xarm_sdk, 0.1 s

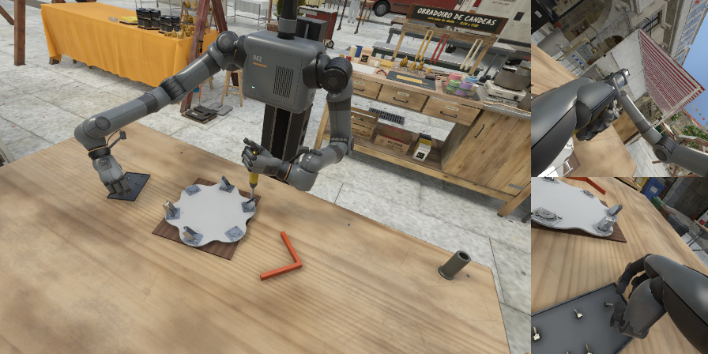R 634 -290 24, -12 10 -99, 49 87 3, 3, tips 17 33 107, 25 60 108, 6 44 75, -13 40 66. L 403 58 230, -37 -92 13, -93 35 -15, 0, tips 70 -93 79, 24 -38 71, 6 -37 70, -13 -33 66. Camera 1036 405 690, -72 -30 -63, -46 88 11
right.set_servo_cartesian([634.3, -290.5, 24.5, 178.5, -8.7, 150.6])
right.set_gripper_position(22)
right.move_thumb(17.3, 32.7, 107.3)
right.move_index(25.1, 59.9, 108.3)
right.move_middle(5.6, 43.6, 74.8)
right.move_ring(-13.1, 40.1, 66.3)
left.set_servo_cartesian([402.7, 57.6, 229.5, -49.1, -78.5, 118.0])
left.set_gripper_position(0)
left.move_thumb(69.9, -93.2, 79.4)
left.move_index(24.2, -38.1, 71.0)
left.move_middle(5.6, -37.0, 69.7)
left.move_ring(-12.5, -33.4, 65.6)

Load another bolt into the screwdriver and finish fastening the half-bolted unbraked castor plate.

right.set_servo_cartesian([634.8, -290.5, 23.5, 178.6, -8.8, 150.5])
right.move_thumb(17.4, 33.3, 107.2)
right.move_index(24.7, 60.0, 108.2)
right.move_middle(5.6, 43.6, 74.9)
right.move_ring(-13.2, 40.0, 66.4)
left.set_servo_cartesian([403.9, 58.5, 225.7, -45.2, -78.1, 114.1])
left.move_thumb(66.9, -94.7, 78.9)
left.move_index(24.2, -39.2, 66.1)
left.move_middle(5.6, -39.3, 63.5)
left.move_ring(-12.5, -35.8, 59.9)
